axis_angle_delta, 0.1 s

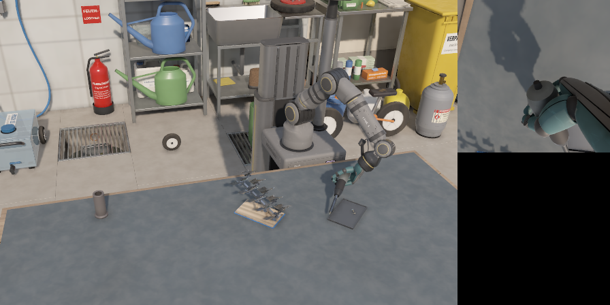R 406 2 833, -29 -93 -23, 1 24 -97, 0, tips 13 33 103, 18 44 103, 3 42 104. Base. Camera 1722 -810 1843, -82 25 -52, 28 96 1

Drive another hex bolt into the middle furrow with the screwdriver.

position: 0.0 0.0 0.1; rotation: 0.22 -0.98 -0.01 0.2; thumb: 0.2 0.5 -0.1; index: -0.1 -0.4 -0.1; middle: 0.0 -0.1 0.0
base: 0.0 0.0 0.0
